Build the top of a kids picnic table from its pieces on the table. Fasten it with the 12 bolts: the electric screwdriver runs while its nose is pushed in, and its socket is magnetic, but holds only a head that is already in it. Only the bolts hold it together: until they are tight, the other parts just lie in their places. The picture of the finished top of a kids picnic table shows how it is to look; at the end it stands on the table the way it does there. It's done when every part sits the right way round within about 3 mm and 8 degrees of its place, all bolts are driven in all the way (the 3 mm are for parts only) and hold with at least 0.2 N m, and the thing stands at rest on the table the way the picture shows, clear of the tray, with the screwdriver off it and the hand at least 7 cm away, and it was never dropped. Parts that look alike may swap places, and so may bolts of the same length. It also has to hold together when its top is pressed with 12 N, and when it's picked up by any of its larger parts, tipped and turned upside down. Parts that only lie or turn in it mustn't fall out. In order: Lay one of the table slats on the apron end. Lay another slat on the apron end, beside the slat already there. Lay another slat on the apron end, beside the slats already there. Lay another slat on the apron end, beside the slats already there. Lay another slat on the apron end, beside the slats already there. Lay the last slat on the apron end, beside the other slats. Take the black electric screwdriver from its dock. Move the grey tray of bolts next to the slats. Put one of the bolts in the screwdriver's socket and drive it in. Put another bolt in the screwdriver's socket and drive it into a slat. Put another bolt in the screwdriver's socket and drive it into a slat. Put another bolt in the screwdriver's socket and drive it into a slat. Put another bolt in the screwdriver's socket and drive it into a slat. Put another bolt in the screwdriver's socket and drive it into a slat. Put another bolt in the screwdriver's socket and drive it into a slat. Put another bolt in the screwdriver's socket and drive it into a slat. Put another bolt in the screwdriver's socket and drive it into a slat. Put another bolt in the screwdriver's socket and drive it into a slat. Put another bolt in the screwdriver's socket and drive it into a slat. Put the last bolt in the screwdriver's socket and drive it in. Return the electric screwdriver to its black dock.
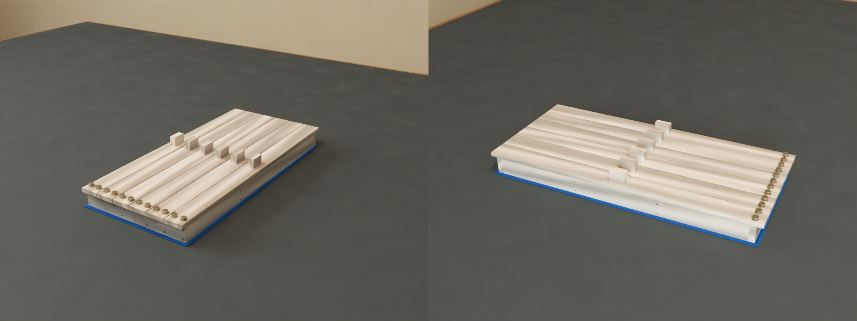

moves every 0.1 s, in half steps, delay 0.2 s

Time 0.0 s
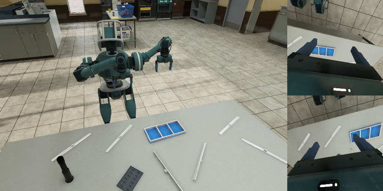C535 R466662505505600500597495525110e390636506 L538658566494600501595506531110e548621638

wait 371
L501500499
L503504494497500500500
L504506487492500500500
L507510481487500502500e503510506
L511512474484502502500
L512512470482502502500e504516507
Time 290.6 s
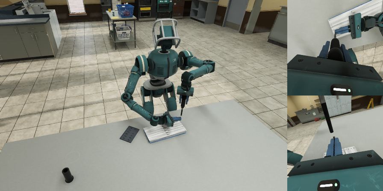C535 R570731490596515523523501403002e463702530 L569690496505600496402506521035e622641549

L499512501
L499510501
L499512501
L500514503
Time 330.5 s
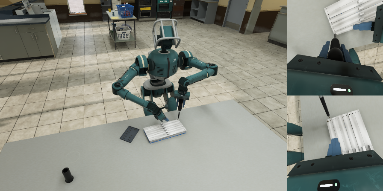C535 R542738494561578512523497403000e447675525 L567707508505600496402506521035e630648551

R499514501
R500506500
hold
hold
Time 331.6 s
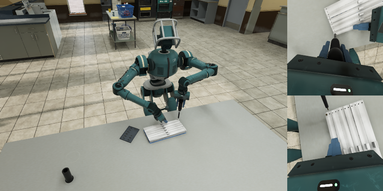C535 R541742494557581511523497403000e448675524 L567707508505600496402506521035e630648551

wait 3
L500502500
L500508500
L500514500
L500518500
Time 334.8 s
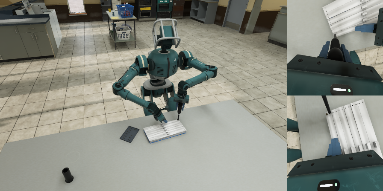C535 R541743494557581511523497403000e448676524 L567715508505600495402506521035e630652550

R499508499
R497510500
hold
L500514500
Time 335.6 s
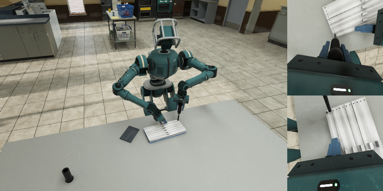C535 R540745495558581511523497403000e447676525 L567715508505600495402506521035e630653550

hold
L501512501
hold
hold
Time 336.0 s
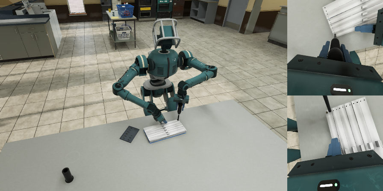C535 R540745495558581511523497403000e447676525 L567715508505600495402506521035e630653550

L501514501
hold
hold
hold
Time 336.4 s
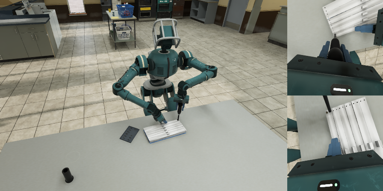C535 R540745495558581511523497403000e447676525 L567715508505600495402506521035e630653550

hold
hold
hold
hold
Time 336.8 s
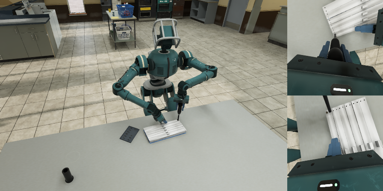C535 R540745495558581511523497403000e447676525 L567715508505600495402506521035e630653550

hold
hold
hold
hold
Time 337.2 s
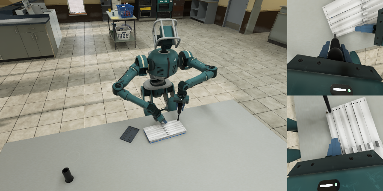C535 R540745495558581511523497403000e447676525 L567716508505600495402506521035e630653550

hold
hold
hold
hold
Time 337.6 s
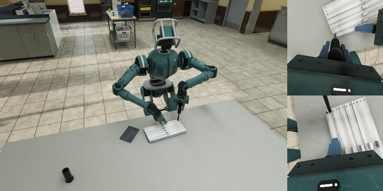C535 R540745495558581511523497403000e447676525 L567716508505600495402506521035e630653550

hold
hold
hold
hold
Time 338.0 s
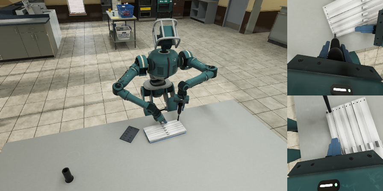C535 R540745495558581511523497403000e447676525 L567716508505600495402506520035e630653550

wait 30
L500508500
L500506500
L500500500
L500494500
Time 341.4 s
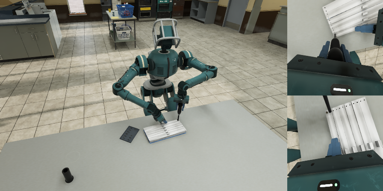C535 R540745495558581511523497403000e447676525 L567716508505600495402506521035e630653550

L500486500
R497508500 L500476500
R497502500 L503460497
R497492500 L506456494
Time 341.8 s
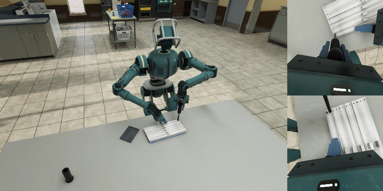C535 R540745495558581511523497403000e447676525 L567715508505600495402506521035e630652550

R496480499500500503500 L512450487
R493468496500502503514 L519444480
R476472494502504507509 L529440472
R457480487503508511500 L533438468
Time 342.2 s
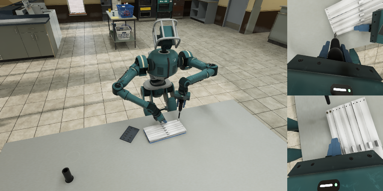C535 R540743495557581511523497403000e447675525 L568706507505600496402506521035e630648551

R432494479503514517500 L532442469
R412502474505518521500 L529450472
R402508473505520524500e467474521 L521464481
R400510472505522524500 L512476487
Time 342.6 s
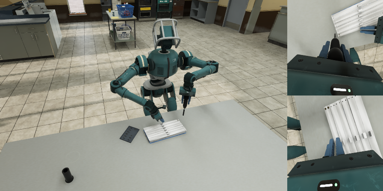C535 R530738492551586509517500401008e442671527 L575693501505600496402506521035e630643552

R399510470504522525500 L506488494
R397510472504524525500 L501496499
R397510472502524524500 Le501492501
R399508470501522525500
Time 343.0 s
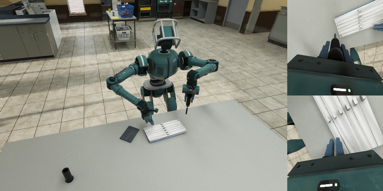C535 R508740487536593505501505400008e435667532 L578688498505600496402506521035e630641552

R399508470499522524500
R399508470499524524500
R399508470498524523500 L500498500
R400506472496524524500
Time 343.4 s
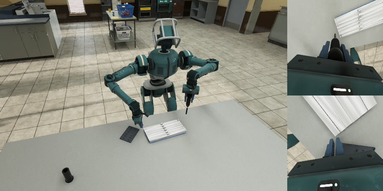C535 R485741481520598501483505402008e431664536 L578688498505600496402506521035e630640552

R407506476496522521500
R422506478496520518500
R444506483496514513500
R466504490497508509500
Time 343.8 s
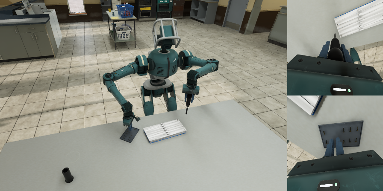C535 R463741476504600497466499406008e428663539 L578688498505600496402506521035e630640552

R484502496
R494500500
hold
hold
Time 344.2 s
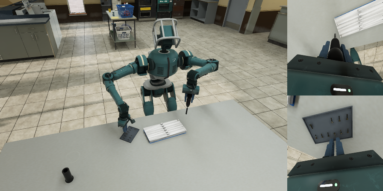C535 R455741474497600495459495409008e427663540 L578688498505600496402506521035e630640552

hold
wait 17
R501506499500502500500
R501514499
R501524499500504500500
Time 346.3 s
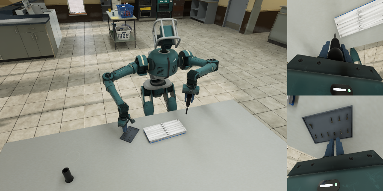C535 R455741474497600495459495409008e427663540 L578688498505600496402506521035e630640552

R501530499
R501528499500502500500
R500522500
R500514500
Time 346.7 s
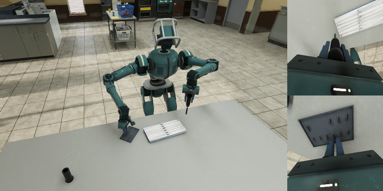C535 R455746474497600496457495410008e428665539 L578688498505600496402506521035e630640552

R500508500
R500504500
R500504500500500500492
hold
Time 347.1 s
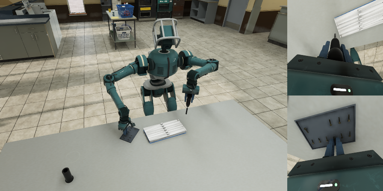C535 R455749474497600496457495410008e429666538 L578688498505600496402506521035e630640552

hold
hold
hold
hold
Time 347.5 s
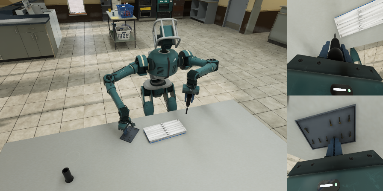C535 R455749474497600496457495410002e429666538 L578688498505600496402506521035e630640552

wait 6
R500500500
R500496500
R500486500
R501476501
R514472502501498496500
R528470505503494489500
R553474509505490480500e501490496
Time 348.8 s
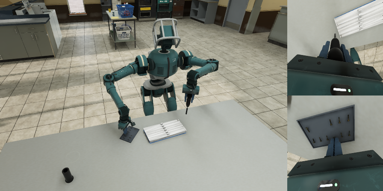C535 R455746474497600496457495410002e428665539 L578688498505600496402506521035e630640552

R575478511506486470500
R595482513508482463500
R605486517507480457500
R609488518506478456500
